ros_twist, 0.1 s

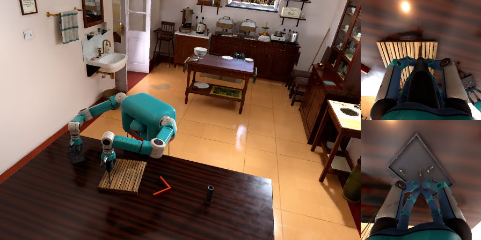R 518 -204 809, 0 1 -100, -17 -98 -1, 12, tips 0 -12 123, 12 0 123, 0 13 123, -12 0 123. L 539 247 952, 0 -3 -100, 99 -11 0, 22, tips 0 20 123, 19 0 122, 0 -16 122, -16 0 122. Base. Camera 1261 1415 2069, -66 -57 -49, -69 72 8

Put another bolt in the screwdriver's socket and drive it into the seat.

right_twist: {linear: {x: 0.000, y: 0.000, z: 0.000}, angular: {x: 0.00, y: 0.00, z: 0.00}}
right_gripper: {position: 0.012}
right_thumb: {thumb_x: 0.000, thumb_y: 0.000, thumb_z: 0.000}
right_index: {index_x: 0.000, index_y: 0.000, index_z: 0.000}
right_middle: {middle_x: 0.000, middle_y: 0.000, middle_z: 0.000}
right_ring: {ring_x: 0.000, ring_y: 0.000, ring_z: 0.000}
left_twist: {linear: {x: 0.021, y: 0.031, z: -0.025}, angular: {x: 0.00, y: 0.00, z: 0.00}}
left_gripper: {position: 0.007}
left_thumb: {thumb_x: 0.000, thumb_y: 0.000, thumb_z: 0.000}
left_index: {index_x: 0.000, index_y: 0.000, index_z: 0.000}
left_middle: {middle_x: 0.000, middle_y: 0.000, middle_z: 0.000}
left_ring: {ring_x: 0.000, ring_y: 0.000, ring_z: 0.000}
cmd_vel: {linear: {x: 0.000, y: 0.000}, angular: {z: 0.00}}
